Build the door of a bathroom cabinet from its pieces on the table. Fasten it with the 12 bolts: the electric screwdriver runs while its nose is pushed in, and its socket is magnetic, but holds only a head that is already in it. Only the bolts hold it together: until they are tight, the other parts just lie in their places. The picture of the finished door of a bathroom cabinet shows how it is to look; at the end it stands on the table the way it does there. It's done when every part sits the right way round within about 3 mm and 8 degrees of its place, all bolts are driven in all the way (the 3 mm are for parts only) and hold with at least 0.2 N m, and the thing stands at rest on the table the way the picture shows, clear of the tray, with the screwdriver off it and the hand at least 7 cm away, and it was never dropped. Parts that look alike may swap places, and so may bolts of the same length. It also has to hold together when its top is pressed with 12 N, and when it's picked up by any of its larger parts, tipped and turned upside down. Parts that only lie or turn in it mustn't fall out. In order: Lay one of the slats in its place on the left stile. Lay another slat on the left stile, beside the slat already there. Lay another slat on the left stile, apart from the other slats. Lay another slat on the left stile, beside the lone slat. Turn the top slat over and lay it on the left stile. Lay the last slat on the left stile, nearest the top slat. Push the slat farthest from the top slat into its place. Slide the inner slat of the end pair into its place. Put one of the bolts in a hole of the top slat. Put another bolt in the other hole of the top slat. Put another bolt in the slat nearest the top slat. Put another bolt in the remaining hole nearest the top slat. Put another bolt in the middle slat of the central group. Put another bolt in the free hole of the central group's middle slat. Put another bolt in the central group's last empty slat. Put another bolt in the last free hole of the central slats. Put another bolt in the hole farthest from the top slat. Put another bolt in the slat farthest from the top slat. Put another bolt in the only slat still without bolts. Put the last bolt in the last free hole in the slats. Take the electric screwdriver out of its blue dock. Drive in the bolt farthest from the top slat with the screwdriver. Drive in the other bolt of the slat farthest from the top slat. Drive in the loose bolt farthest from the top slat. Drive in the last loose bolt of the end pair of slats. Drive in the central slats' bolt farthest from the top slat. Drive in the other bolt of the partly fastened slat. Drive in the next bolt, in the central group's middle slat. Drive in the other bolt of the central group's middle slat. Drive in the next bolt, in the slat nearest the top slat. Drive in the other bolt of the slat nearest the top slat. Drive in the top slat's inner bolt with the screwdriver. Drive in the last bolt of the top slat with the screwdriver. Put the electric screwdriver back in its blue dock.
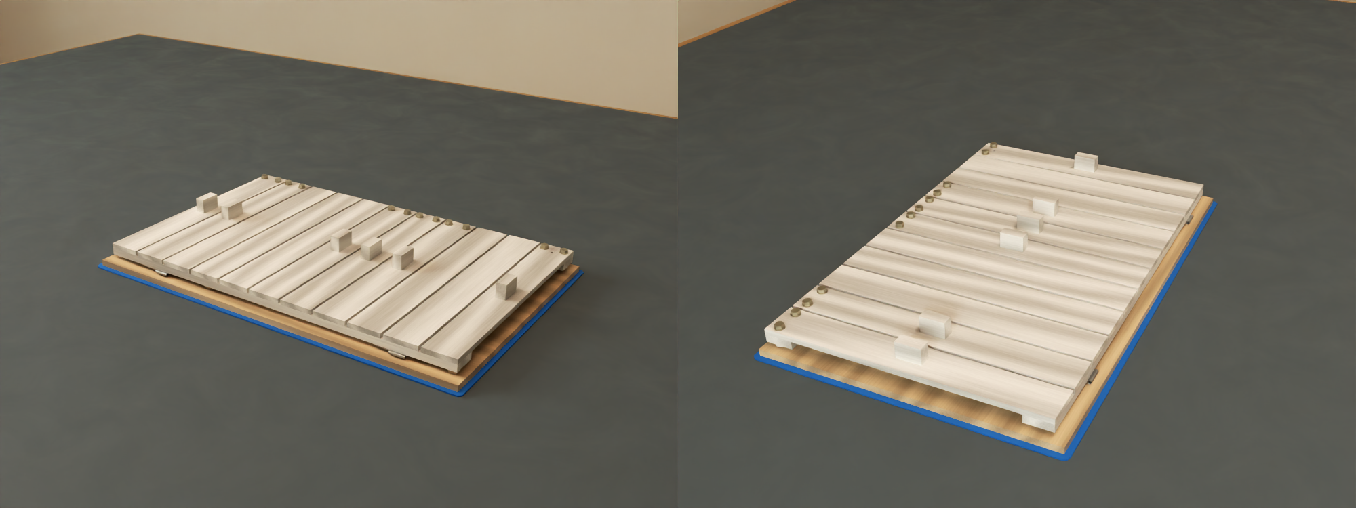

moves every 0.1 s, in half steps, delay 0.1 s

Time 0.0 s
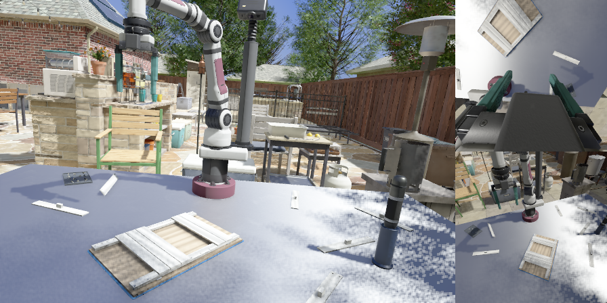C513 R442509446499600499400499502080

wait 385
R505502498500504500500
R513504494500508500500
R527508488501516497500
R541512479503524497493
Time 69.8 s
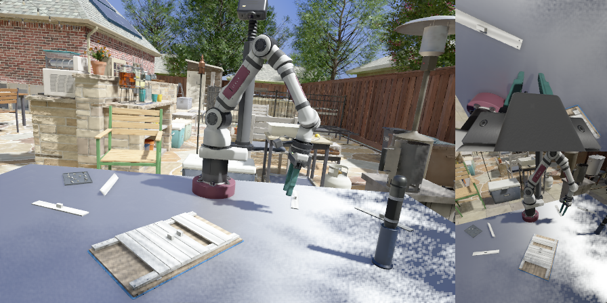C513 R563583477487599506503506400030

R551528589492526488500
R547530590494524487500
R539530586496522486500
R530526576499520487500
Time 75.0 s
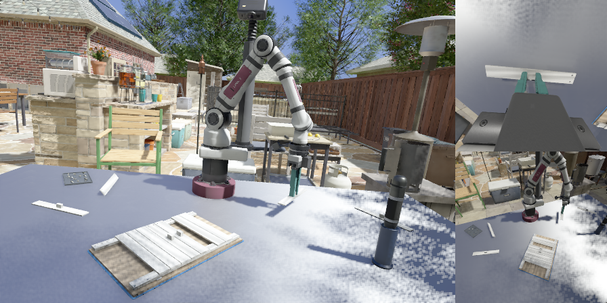C513 R568587480502600500439501420017

R447482403497534503500
R446484404497534503500
R444488405496532502500
R438490407496532502500
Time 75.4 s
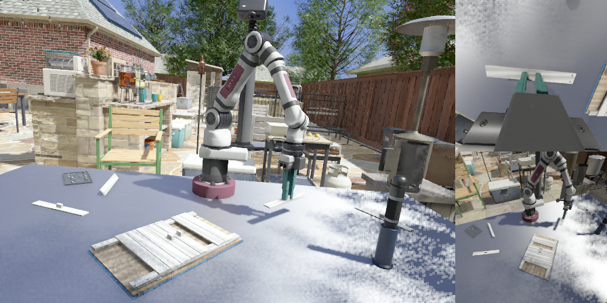C513 R557583460501600500422501437017

R435490411496532502500
R432492412497532503500
R430494413497530503500
R425494416499530503500
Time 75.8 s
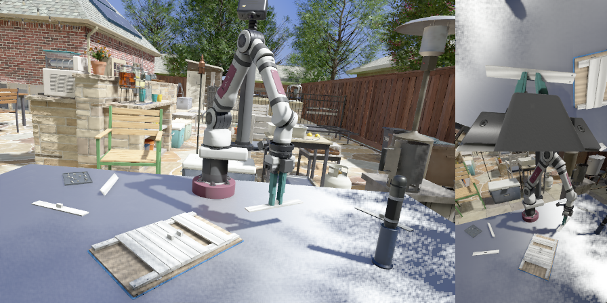C513 R544582442501600499410501455017

R422494419499530503500
R417494423497530503500
R417496428497532503500
R411498430497532503500
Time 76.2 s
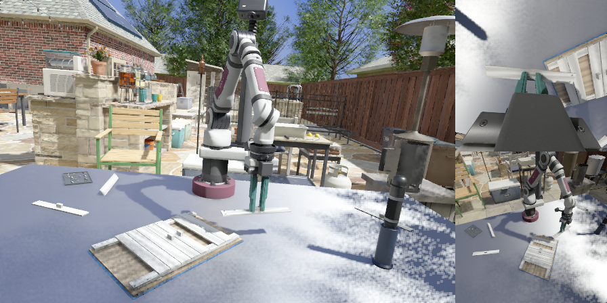C513 R528580426501600499403500475017

R409500436499532503500
R407502439499532503500
R405504440499532503500
R403506445499534503500
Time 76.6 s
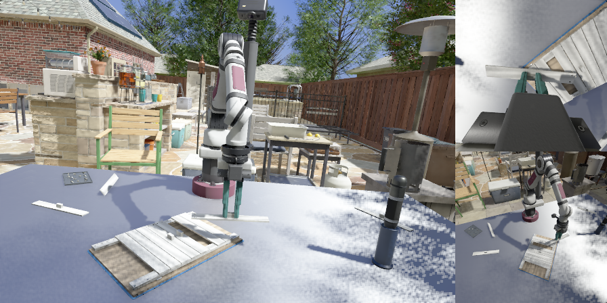C513 R510580414500600500400500498017

R402508448498534501500
R400512453497536503500
R398514454497538503500
R398514458499538503500
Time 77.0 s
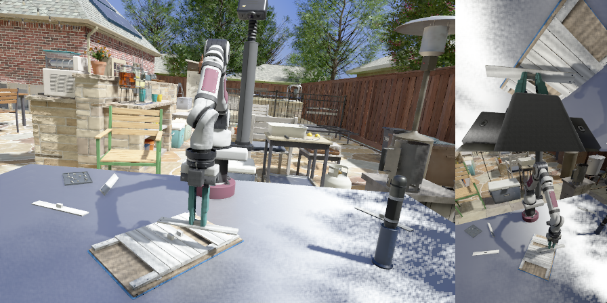C513 R490582404500600500403500522017

R399516462499540503500
R403520465499540503500
R408522467499540503500
R419524471498538501500
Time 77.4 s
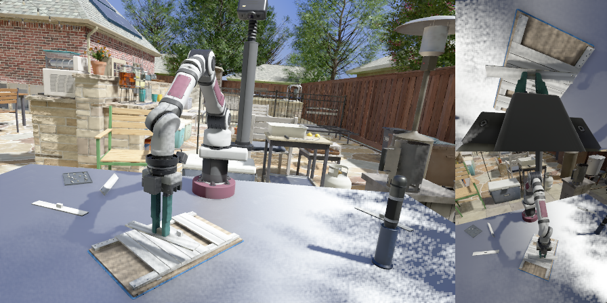C513 R470585396500600500412500548017

R430528477499534503500
R448530482499526503500
R466530487499518503500
R483526492498510501500
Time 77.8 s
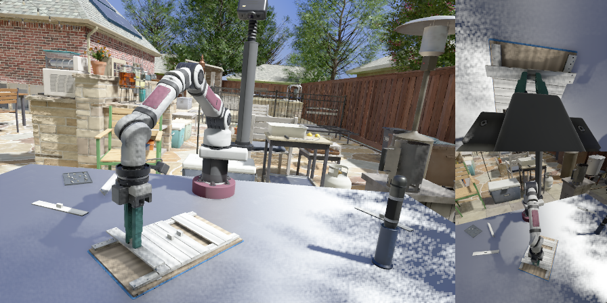C513 R457591392499600500425499566017

R494518496498504501500
R499510498
R500504500
hold
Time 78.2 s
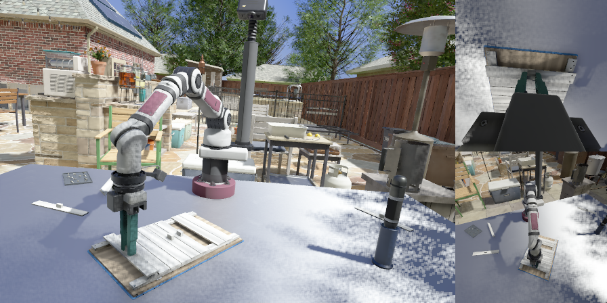C513 R456594391499600499427499568017

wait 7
R500504500
R500506500
R500510500
R500510500
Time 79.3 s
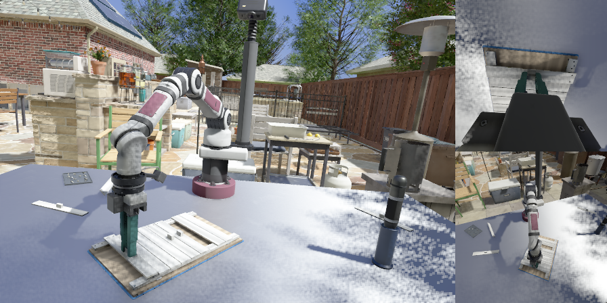C513 R456595391499600499427499568017

R500508500
R500506500
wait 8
R500502500500500500515
R500502500500500500510
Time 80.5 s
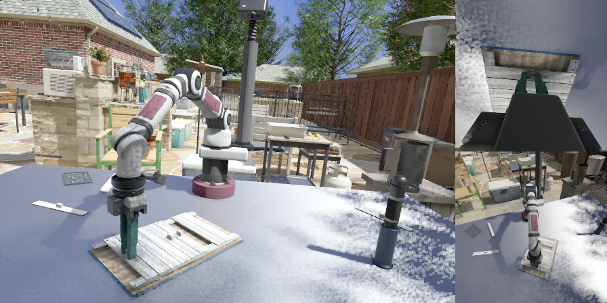C513 R456596391499600499427500568017

hold
R500500500
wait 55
R500498500
R500492500
R499486503500498500500
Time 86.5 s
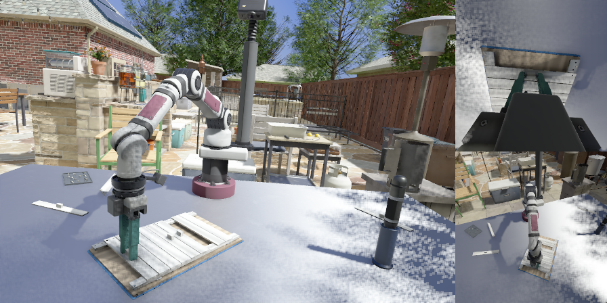C513 R456596391499600499427500568027

R489474509
R478464519500496500500
R460458533500494500500
R444460547502490499504
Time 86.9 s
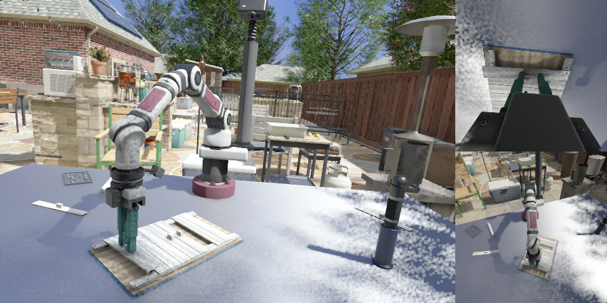C513 R454591393499600499425500567027

R433464556502488499500
R425468562502486499500
R420474567501486502500
R417480568501486502500
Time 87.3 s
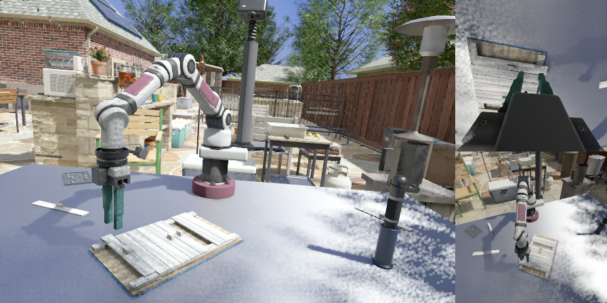C513 R441584403500600499420501561031

R417488568503486501500
R418492570503486501500
R418498570503486501503
R418502570501484502500
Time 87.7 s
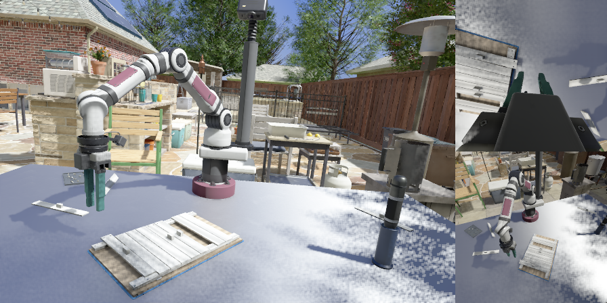C513 R424580417500600499415500553031

R417510568501484502500
R417516568501486502496
R417522568503486501500
R417524568503486501500
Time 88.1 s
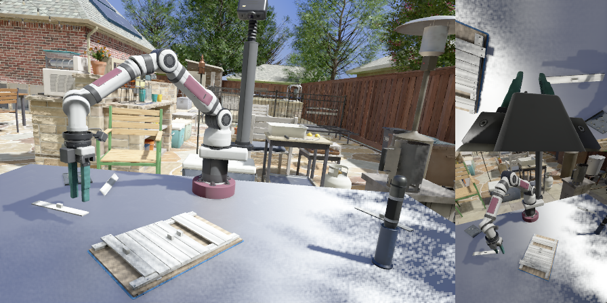C513 R408582431500600498410500543034

R419530568501486502500
R421534564501486502500
R430536558501488502500
R441536549502490504500
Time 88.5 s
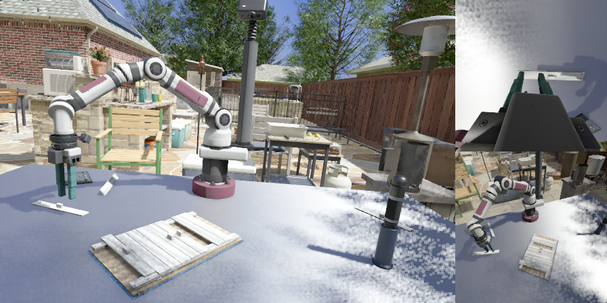C513 R392588444500600499406501534030

R457530537502492504500
R471520524
R483510512
hold
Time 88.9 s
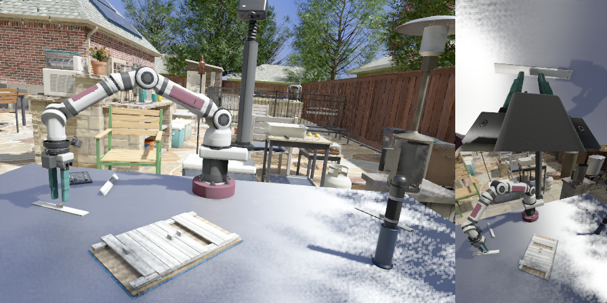C513 R382593452499600500404500529030

hold
R500500500
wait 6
R500502500
R500504500
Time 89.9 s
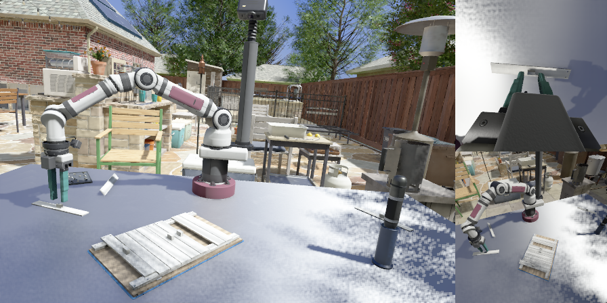C513 R382594453499600500404499529030

R498508501
R500514500
R500518500497498499500
R500520500
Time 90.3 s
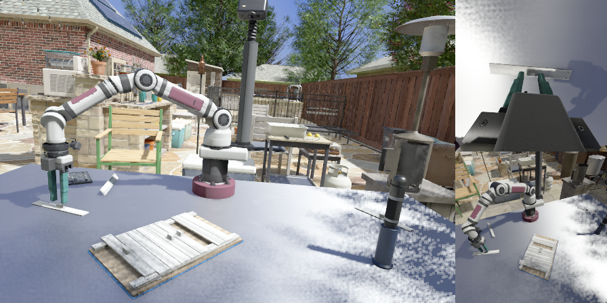C513 R381596453499600500404499529030

R498518501
R501514502
R501508502
hold
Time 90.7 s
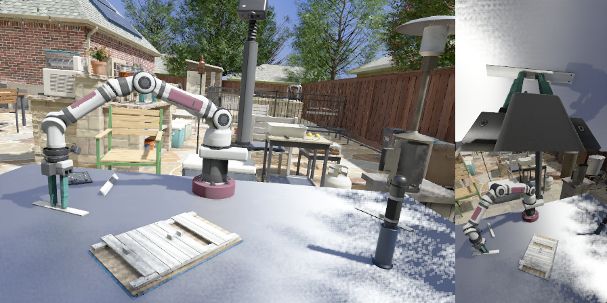C513 R381599453499600499404500528030

hold
R499500498500500500470
hold
R500500500
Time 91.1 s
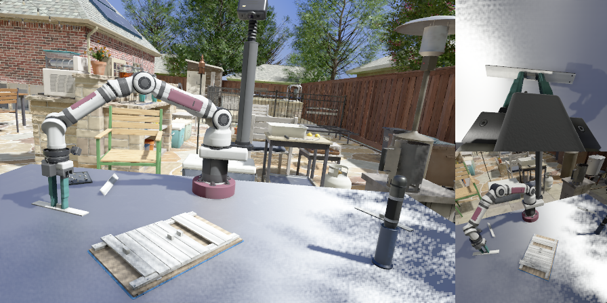C513 R381600453499600499404500528026

hold
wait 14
R500498500
R502490499
R506482495500502500500
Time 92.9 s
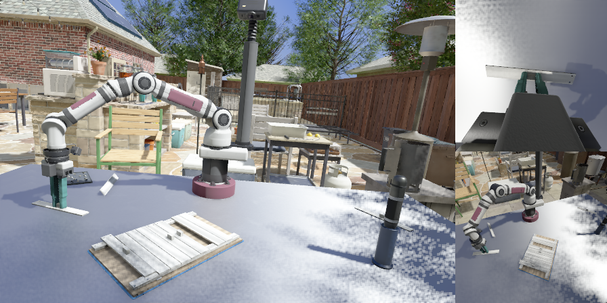C513 R381600453499600499404500528017

R517470484500504500500
R529464472502506499500
R544458456502508499500
R555456447500510500500
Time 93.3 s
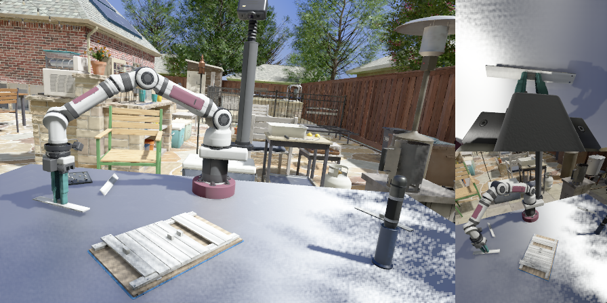C513 R384594450499600499405499530017

R564460438499512498500
R569464434499514498500
R573470429499514498500
R575474429499514498500
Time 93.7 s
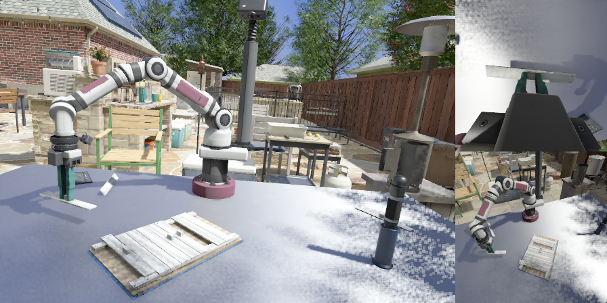C513 R397586438498600499408499538017

R575478429499514498500
R575484429499514498500
R577490428499514498500
R577496428499514498500
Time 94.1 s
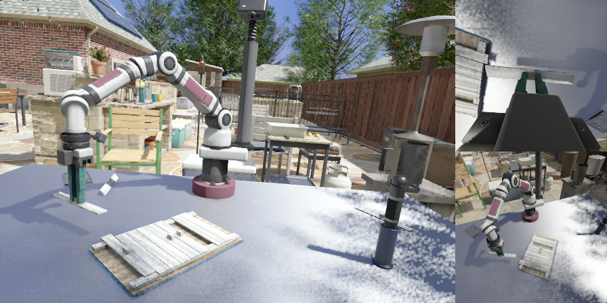C513 R412581423498600499412498547017

R577502428499514498500
R576508426499514498500
R576514426499514498500
R574518427497514499500
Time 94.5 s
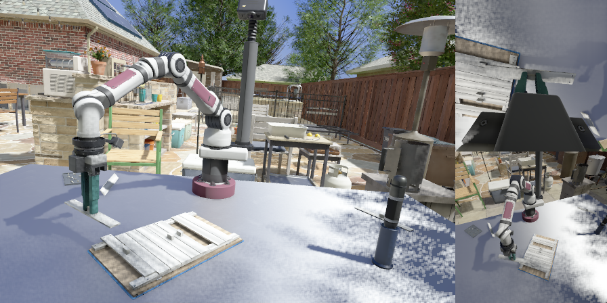C513 R428581409498600500417498556017

R573524428497514499500
R571528428497514499500
R563534436497512499500
R551538448497510499500
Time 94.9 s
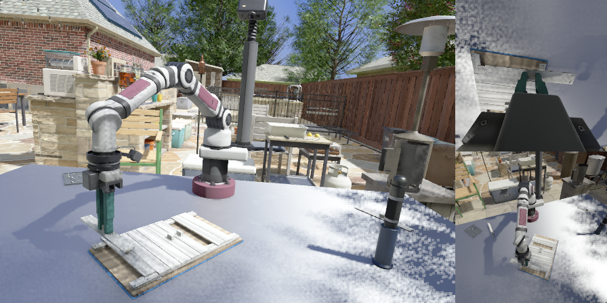C513 R443586394498600500423499564017

R536536464
R522530477497504499500
R508522490
R502512495
